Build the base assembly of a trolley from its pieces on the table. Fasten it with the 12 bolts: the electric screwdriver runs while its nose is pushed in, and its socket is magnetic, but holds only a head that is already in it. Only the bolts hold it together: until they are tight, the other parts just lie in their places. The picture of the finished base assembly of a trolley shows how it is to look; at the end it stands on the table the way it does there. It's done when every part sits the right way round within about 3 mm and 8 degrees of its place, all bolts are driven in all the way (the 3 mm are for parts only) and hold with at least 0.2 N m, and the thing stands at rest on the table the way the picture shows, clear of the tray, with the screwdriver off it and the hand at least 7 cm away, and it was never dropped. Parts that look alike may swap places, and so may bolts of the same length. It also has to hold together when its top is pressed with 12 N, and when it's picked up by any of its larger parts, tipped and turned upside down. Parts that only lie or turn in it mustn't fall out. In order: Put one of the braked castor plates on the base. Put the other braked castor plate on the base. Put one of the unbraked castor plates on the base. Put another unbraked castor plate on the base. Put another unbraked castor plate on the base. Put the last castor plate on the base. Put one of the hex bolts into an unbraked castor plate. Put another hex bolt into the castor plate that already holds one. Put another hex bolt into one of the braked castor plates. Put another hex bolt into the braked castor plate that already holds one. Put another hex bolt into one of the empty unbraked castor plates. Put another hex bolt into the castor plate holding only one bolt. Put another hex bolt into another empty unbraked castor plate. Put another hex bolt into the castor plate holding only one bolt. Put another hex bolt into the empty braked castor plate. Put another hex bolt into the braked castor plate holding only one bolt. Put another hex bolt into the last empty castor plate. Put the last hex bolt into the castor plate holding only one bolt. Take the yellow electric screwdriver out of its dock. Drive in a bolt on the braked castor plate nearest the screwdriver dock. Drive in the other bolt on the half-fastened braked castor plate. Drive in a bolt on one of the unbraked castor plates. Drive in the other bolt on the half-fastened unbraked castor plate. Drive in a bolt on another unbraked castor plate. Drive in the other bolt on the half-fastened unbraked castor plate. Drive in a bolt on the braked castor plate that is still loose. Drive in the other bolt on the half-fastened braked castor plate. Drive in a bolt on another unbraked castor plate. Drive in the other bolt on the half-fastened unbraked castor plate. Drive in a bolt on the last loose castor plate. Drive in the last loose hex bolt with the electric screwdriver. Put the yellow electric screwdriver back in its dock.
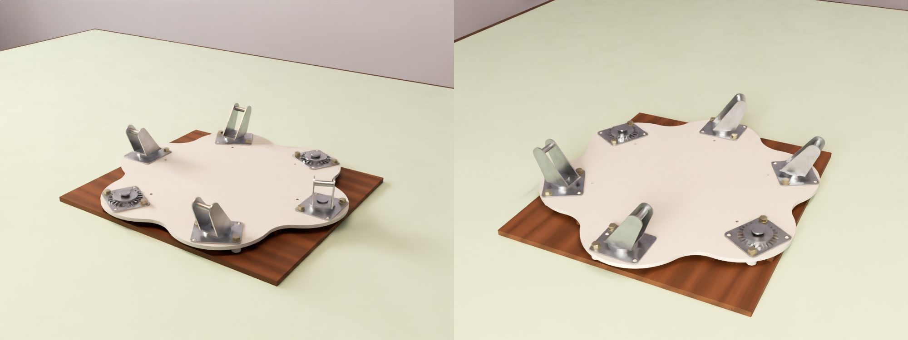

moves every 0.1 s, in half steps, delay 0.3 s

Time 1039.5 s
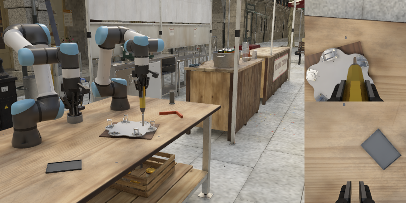C512 R412585590499600500449499414012 L489579659500600499455499411029

L514508530
L507506514
L503504505
hold
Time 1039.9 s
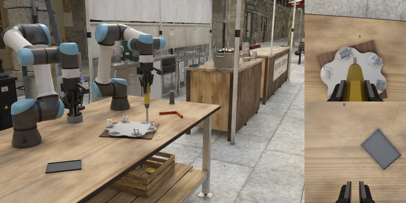C512 R412585590500600500449500414012 L495578672500600499455499411029

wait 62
L500500500
L500506500
L500512500
L502524501
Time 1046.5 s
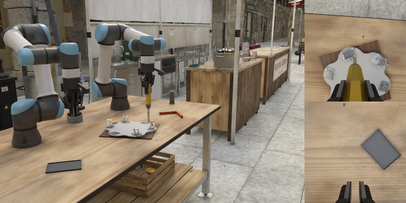C512 R412585590499600500449499414012 L496579674500600499455499411029

L502534501
L502534501
L500526500
L500516500
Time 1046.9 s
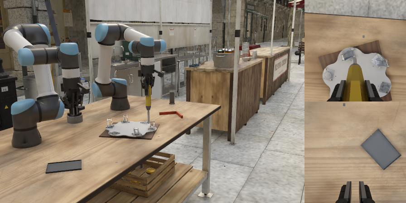C512 R412585590499600500449499414012 L496582674500600499455499411029

L500510500
L500508500
L500512500
L499512502
